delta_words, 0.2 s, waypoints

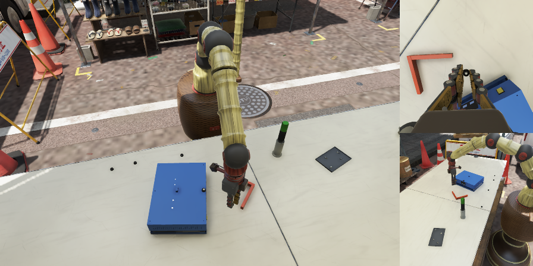R 92 866 492, 0 100 0, -51 0 -86, 14. Base. Camera 961, -3 70 71, 100 4 0

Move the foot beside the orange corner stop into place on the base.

R left 41 up 17 near 31 tipaway 0 close 2 B500500500
